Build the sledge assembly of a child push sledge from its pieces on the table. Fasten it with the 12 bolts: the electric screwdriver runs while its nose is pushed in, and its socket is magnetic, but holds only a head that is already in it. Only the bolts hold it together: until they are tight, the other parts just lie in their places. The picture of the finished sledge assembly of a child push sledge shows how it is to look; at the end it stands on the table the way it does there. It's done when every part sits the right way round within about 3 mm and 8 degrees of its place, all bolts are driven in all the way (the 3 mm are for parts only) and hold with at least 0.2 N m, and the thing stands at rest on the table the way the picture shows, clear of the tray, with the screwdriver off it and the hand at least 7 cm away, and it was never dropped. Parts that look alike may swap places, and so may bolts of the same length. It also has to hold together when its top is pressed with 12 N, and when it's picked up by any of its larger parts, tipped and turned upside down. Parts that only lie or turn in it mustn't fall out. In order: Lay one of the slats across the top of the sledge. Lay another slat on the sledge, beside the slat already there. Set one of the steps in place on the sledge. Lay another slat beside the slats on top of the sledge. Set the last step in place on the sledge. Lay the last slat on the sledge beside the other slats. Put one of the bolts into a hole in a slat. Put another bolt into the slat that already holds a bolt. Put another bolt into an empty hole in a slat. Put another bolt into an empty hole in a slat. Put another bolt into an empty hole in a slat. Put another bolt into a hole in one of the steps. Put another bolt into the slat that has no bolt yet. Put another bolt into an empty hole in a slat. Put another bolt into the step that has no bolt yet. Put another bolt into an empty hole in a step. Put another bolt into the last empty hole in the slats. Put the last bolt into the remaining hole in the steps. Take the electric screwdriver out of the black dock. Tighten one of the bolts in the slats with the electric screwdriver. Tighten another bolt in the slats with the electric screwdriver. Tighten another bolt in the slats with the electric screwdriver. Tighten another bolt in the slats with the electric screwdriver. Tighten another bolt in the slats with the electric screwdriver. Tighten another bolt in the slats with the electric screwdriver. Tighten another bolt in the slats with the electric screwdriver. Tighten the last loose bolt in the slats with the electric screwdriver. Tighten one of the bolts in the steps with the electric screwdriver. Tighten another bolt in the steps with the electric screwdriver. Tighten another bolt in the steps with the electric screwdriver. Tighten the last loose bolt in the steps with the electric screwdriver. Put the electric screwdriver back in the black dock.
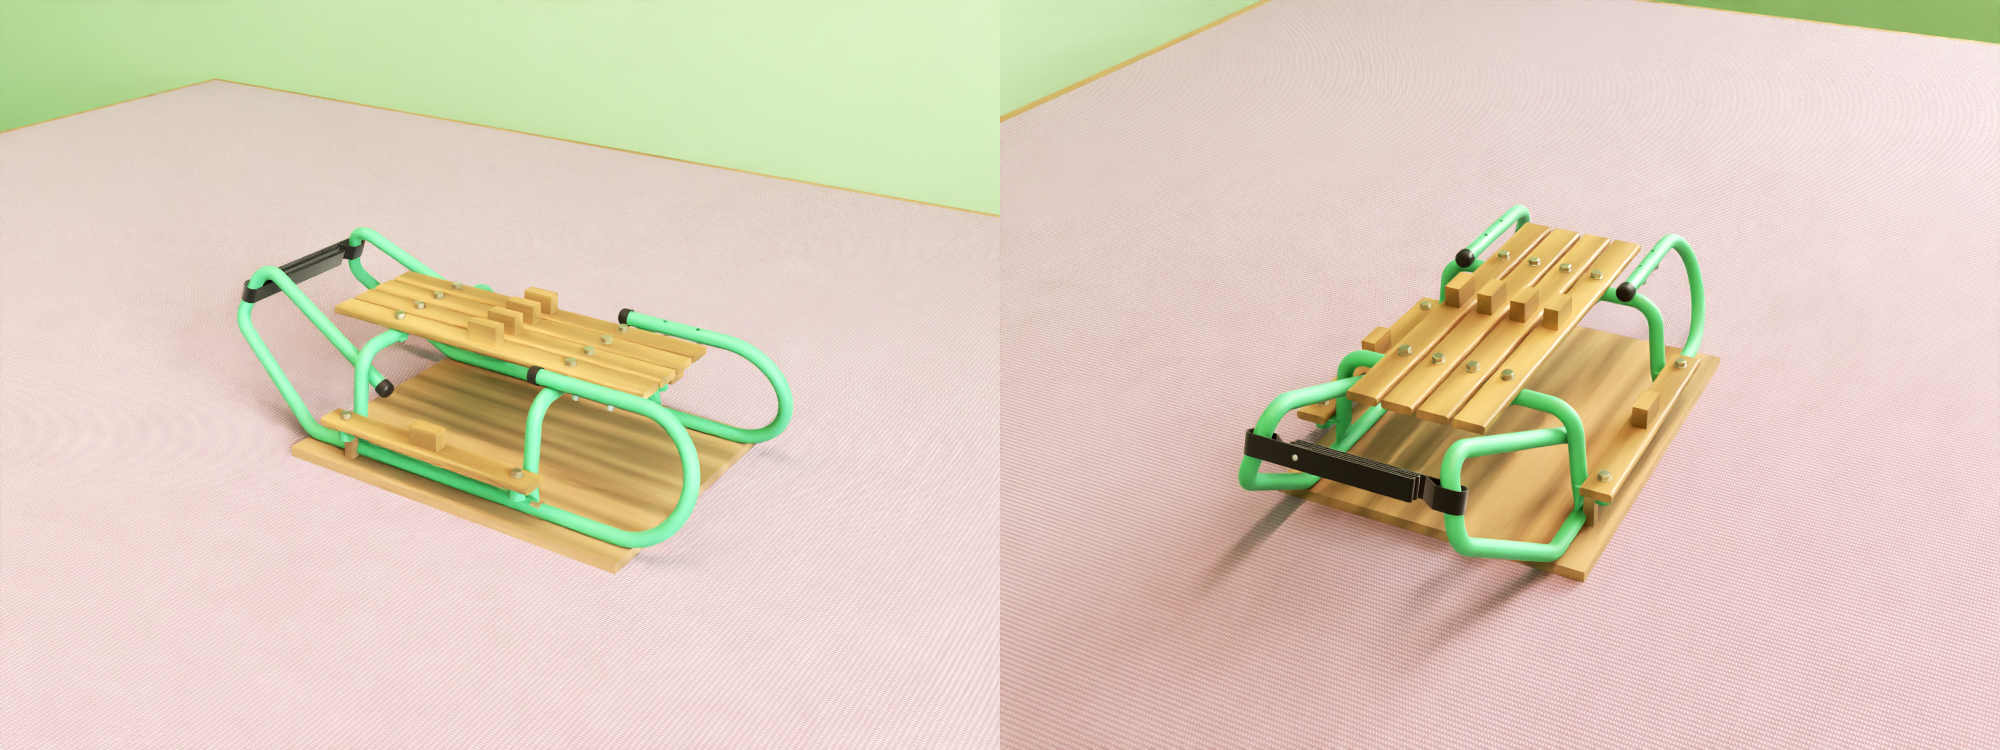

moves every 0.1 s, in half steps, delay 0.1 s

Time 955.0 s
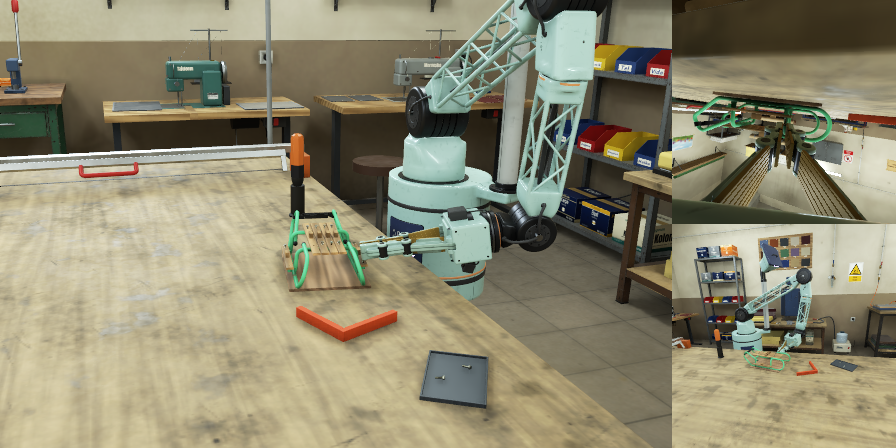C518 R521621592402520498502500400006e606490585

R500504500
R501504499
R501504499
R500504500
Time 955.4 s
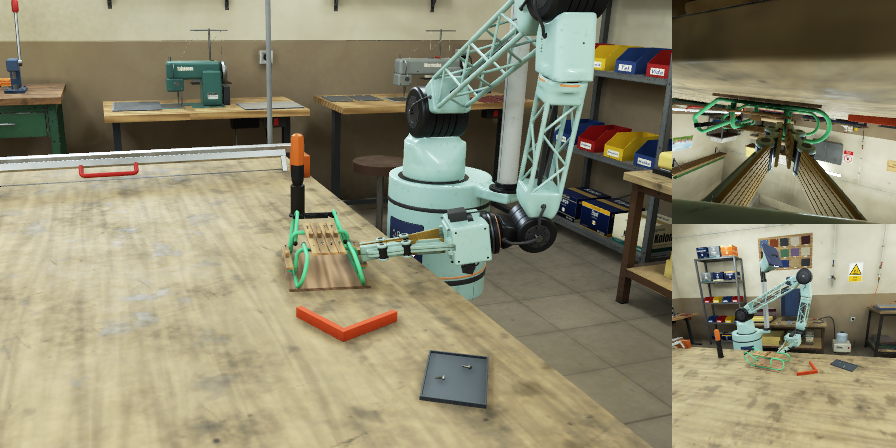C518 R521622592402520498502500400006e606491584

R499504501
R500504500
R500504500
R500504500
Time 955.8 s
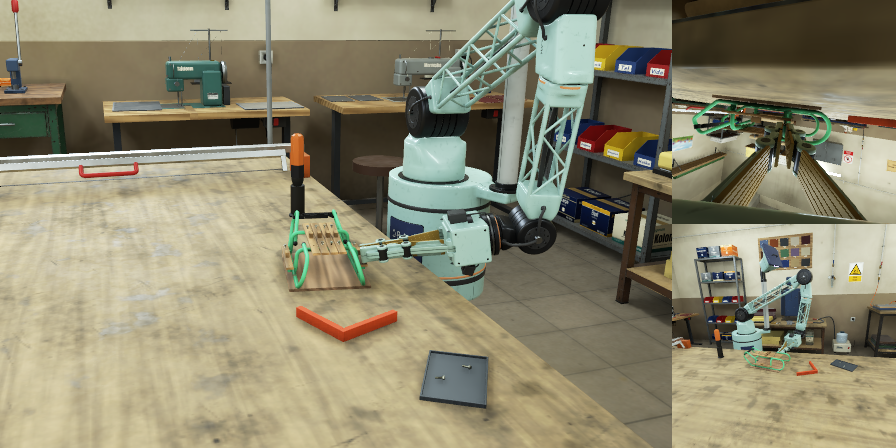C518 R521623592402520498502500400006e606492584

R500504500
hold
hold
hold
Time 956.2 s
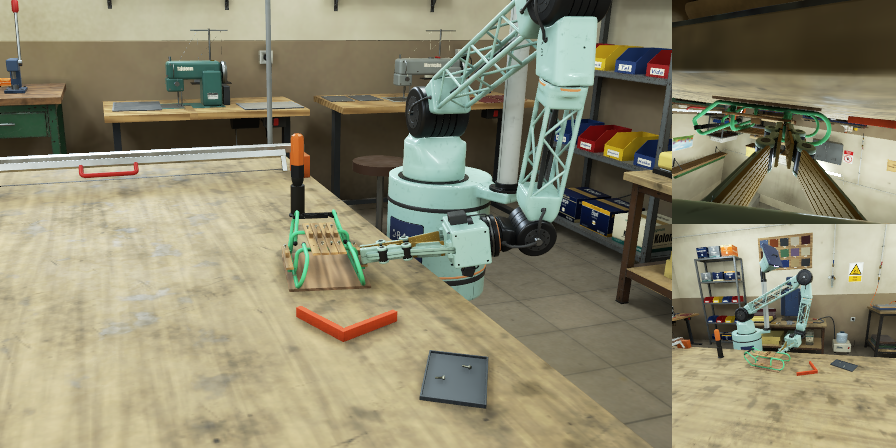C518 R521623592402519499502500400006e606492584

hold
hold
hold
hold
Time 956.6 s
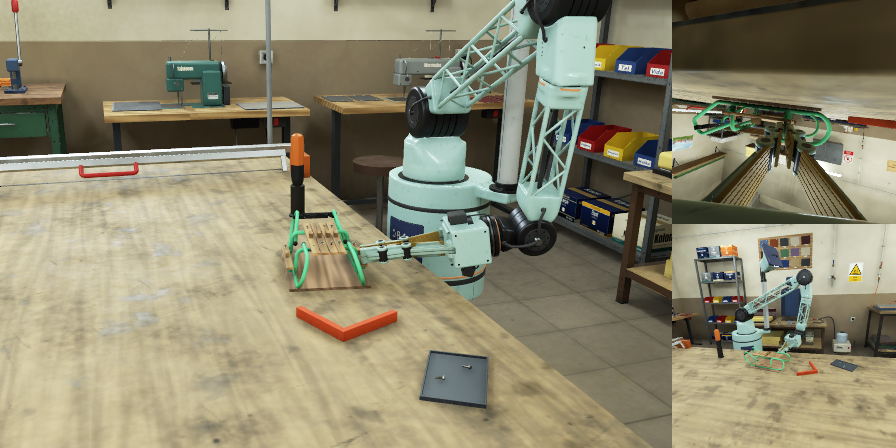C518 R521623592402520499502500400006e606492584

hold
hold
hold
hold
